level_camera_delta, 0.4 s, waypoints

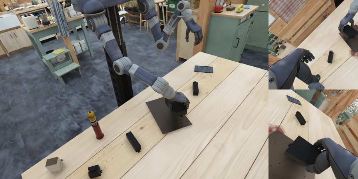R 175 706 685, 0 100 1, 95 0 30, 66, tips 15 7 124, 21 88 126, 4 89 125, -12 89 122, -28 87 109. L 341 480 1065, 0 100 0, -53 0 85, 59, tips 15 -10 124, 21 -84 125, 4 -84 125, -13 -84 122, -27 -86 109. Base. Camera 1562, -7 62 78, 99 12 0

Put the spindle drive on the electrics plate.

R499528497502499500485t500535493i500481499m500489499r501495500l500498500 L500500500500500500501t500500500i500500500m500500500r500500500l500500500
